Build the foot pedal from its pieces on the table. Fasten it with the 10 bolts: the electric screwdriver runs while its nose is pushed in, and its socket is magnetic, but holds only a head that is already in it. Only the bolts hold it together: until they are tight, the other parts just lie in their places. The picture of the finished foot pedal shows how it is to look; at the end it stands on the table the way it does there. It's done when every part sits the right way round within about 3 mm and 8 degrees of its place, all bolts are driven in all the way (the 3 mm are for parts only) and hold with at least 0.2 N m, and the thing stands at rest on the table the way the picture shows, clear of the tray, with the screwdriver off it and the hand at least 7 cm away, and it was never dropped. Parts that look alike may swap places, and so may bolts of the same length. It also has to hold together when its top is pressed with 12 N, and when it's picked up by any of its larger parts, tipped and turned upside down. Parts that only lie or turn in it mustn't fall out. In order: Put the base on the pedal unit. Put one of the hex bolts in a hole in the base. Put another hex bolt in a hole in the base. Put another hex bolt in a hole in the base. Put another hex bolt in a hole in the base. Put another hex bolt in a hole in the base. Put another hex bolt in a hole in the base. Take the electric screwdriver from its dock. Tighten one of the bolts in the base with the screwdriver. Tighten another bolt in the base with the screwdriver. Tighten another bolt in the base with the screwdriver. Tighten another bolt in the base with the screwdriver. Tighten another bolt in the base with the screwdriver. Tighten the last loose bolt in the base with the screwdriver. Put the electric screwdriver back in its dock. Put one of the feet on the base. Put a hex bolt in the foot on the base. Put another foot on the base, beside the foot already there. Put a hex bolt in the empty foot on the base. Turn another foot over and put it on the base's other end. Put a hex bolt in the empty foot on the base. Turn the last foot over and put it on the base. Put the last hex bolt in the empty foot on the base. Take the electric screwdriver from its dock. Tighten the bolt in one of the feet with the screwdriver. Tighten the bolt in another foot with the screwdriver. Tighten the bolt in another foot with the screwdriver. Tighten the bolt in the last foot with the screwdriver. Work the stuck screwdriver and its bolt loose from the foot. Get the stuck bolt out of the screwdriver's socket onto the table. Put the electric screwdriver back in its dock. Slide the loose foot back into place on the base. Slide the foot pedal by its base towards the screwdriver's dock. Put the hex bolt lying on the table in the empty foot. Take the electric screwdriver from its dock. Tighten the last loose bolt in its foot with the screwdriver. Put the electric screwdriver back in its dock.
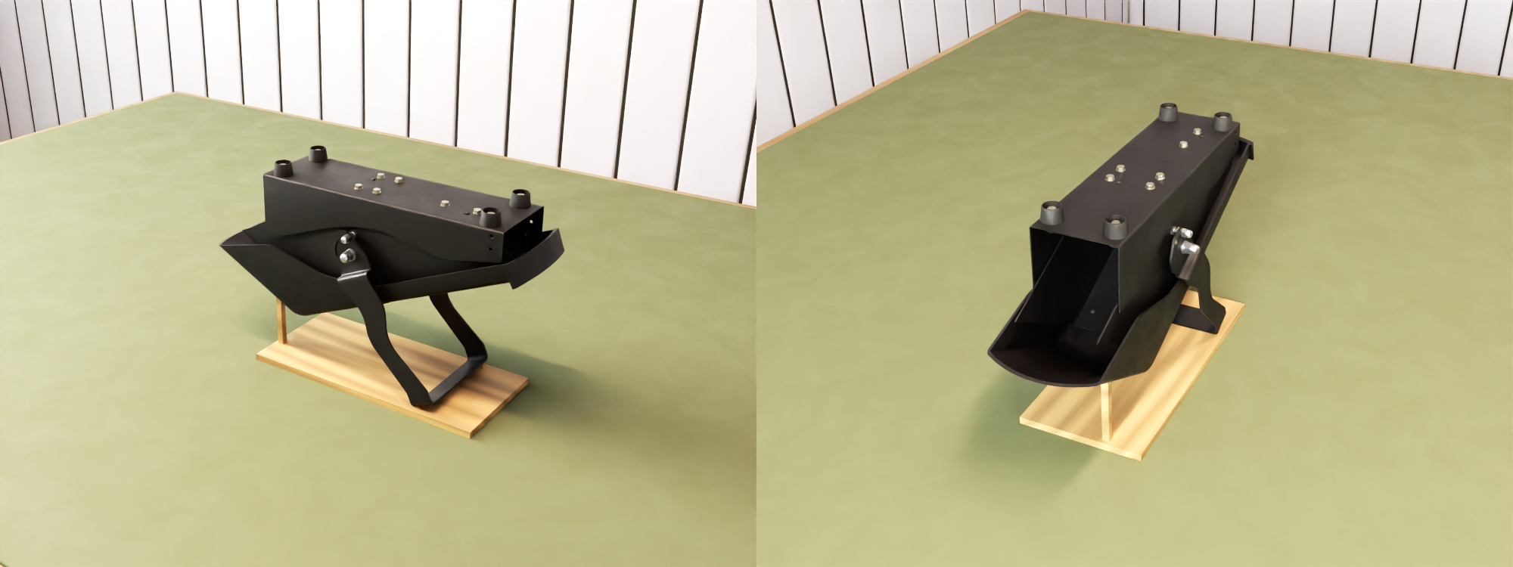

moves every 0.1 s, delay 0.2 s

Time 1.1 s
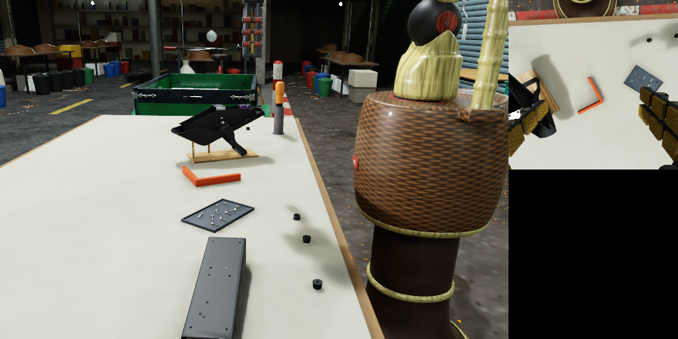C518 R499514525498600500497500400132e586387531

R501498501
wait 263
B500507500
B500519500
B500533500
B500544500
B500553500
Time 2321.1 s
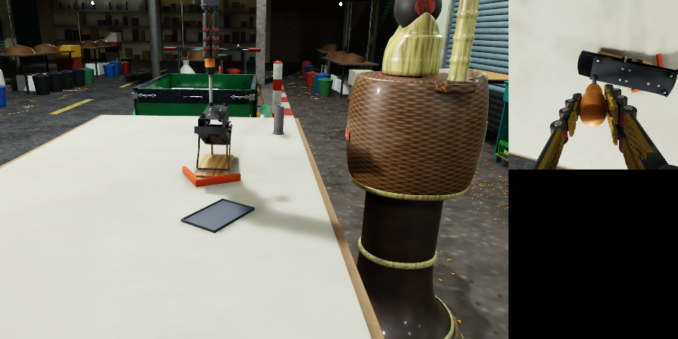C518 R466513582496599510521511403036e557388570

hold
hold
hold
hold
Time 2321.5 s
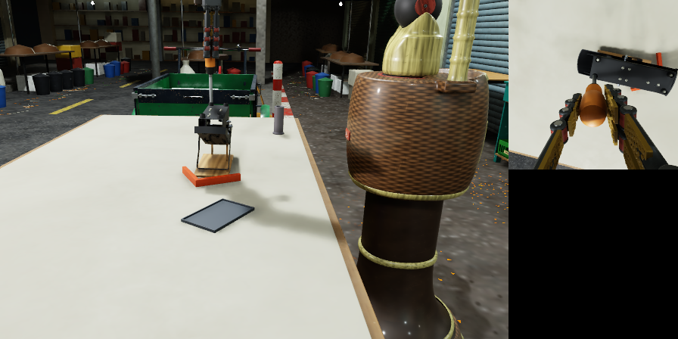C518 R466513582494599509521510403036e558387570

hold
hold
hold
hold
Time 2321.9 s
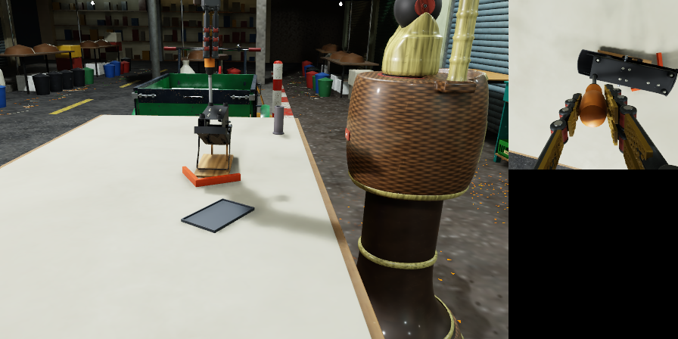C518 R466513582494599509521510403036e558387570

hold
hold
hold
R505508500
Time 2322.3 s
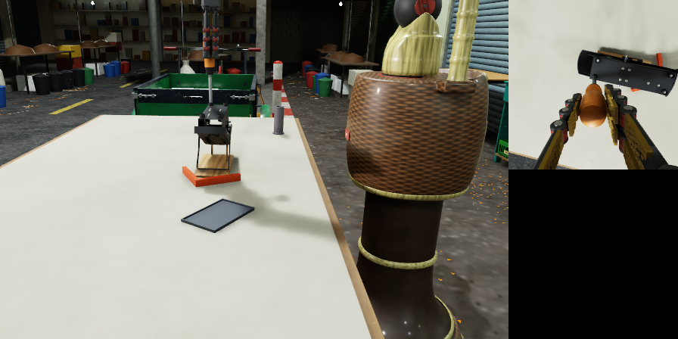C518 R466513582495599510521510403036e557388570

R505507500
hold
hold
hold
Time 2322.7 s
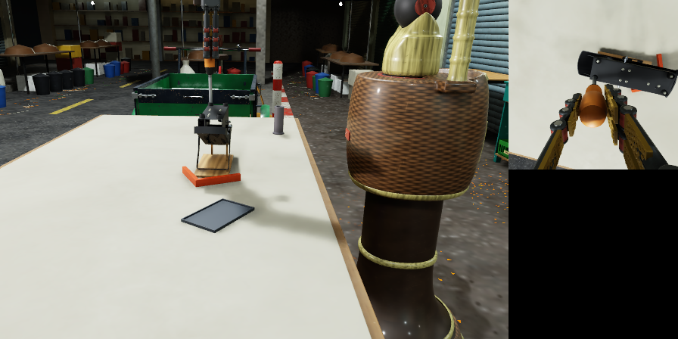C518 R466513582496599510520511403036e557388570

hold
R504508500
R503509500501500501500
R503510500501500500500
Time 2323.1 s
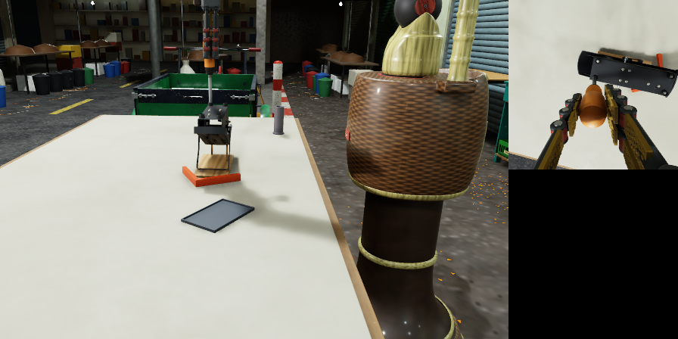C518 R466514582495599510521511403036e557388570

R503510500501500499500
R503511500
R503512500502500498500
hold
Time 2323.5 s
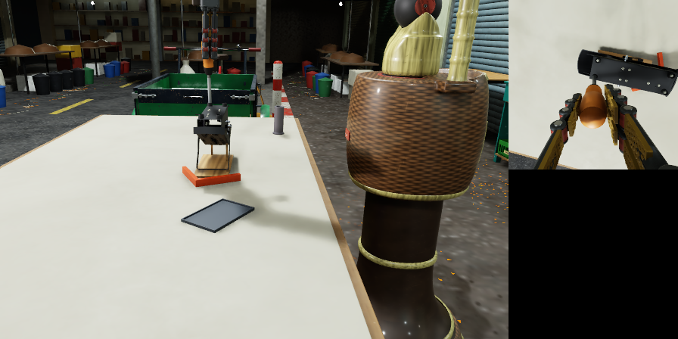C518 R465514582495599510521511403036e557388570

hold
hold
hold
hold
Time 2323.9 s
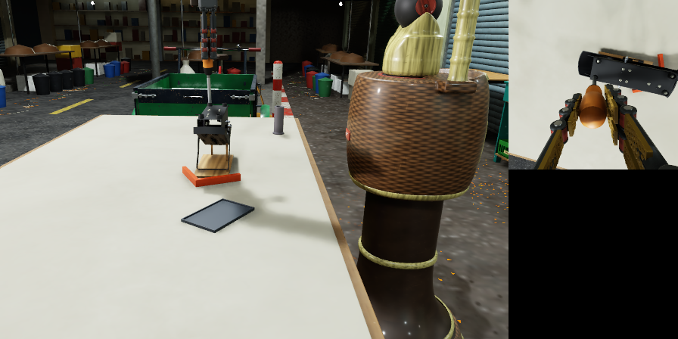C518 R465514582497599511521512403036e555389570

hold
hold
hold
hold
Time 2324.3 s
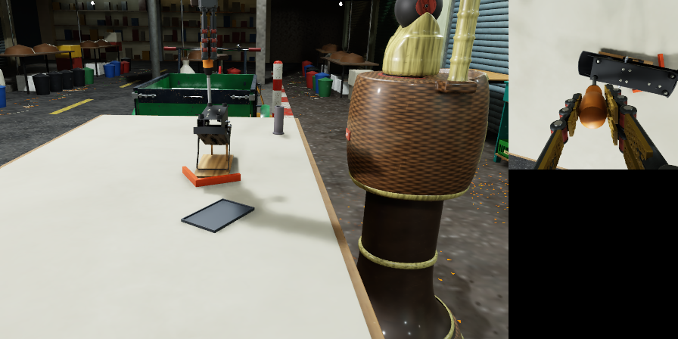C518 R465514582497599511521512403036e555389569

R504512501
R504511501
hold
hold
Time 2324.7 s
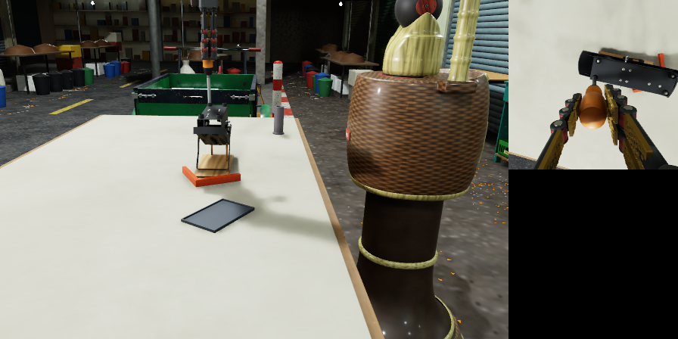C518 R465514582496599512521512403036e555389569

hold
hold
hold
hold
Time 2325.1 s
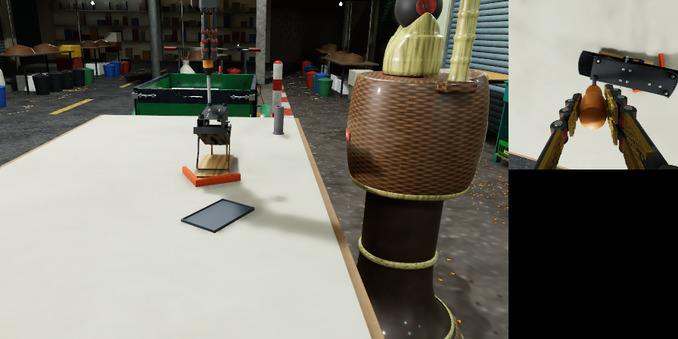C518 R465514582496599512521513403036e555389569

hold
hold
hold
hold
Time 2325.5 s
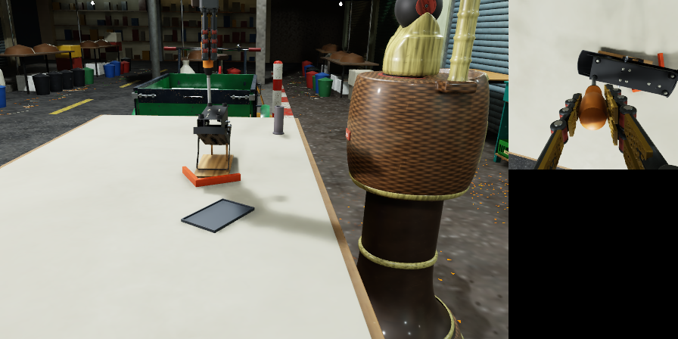C518 R465515582496599511521512403036e555389570

R504509501
hold
hold
hold
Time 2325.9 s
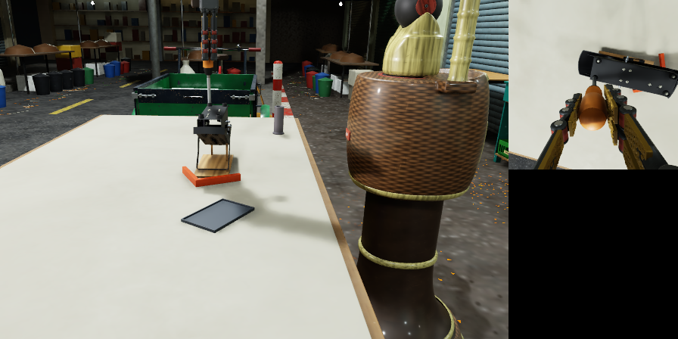C518 R465515582496599511521512403036e555389569

R503508499501500499500
hold
R503508498502500499500
R503508498501500500500
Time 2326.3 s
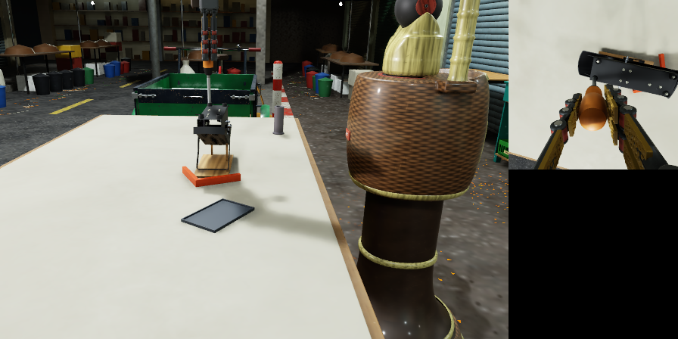C518 R465515581496599513520513403036e555389569

hold
hold
hold
R503508500501500500500
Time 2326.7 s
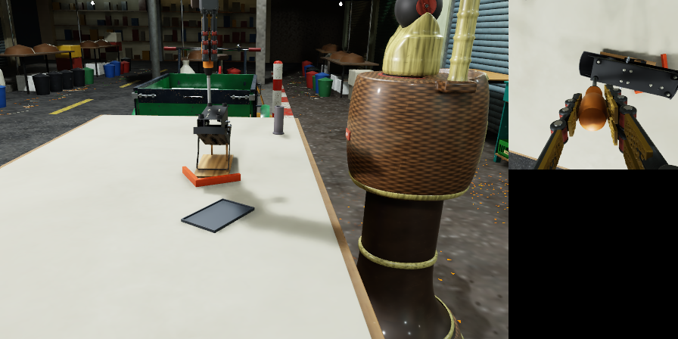C518 R466515581497599515520515403036e555389568

hold
hold
R502507500499499500500
R503507500
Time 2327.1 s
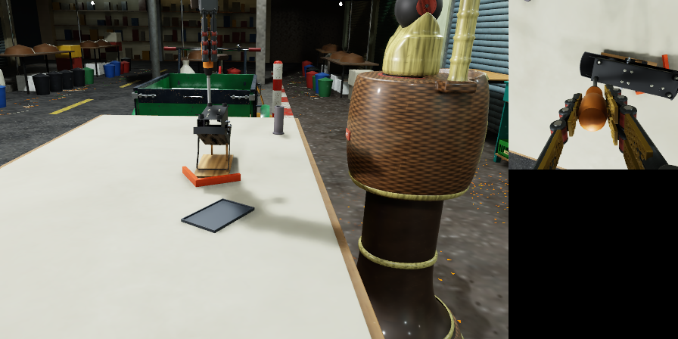C518 R465515581497599516520516403036e554390568

hold
hold
hold
hold
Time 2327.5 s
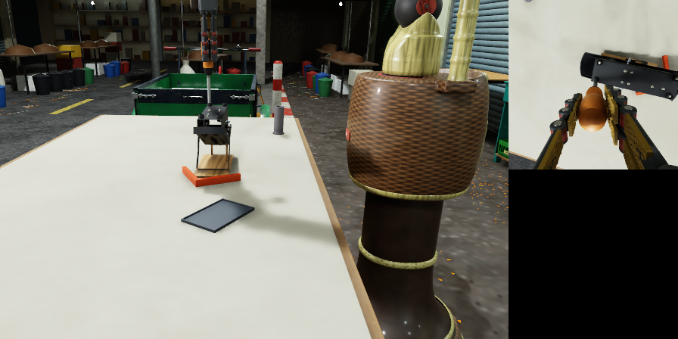C518 R465515581498599516520516403036e554390568

hold
hold
hold
hold
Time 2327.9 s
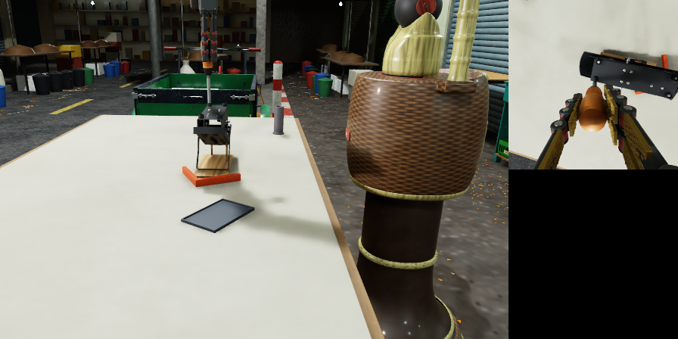C518 R465515581497599515521515403036e554390568

hold
hold
hold
hold
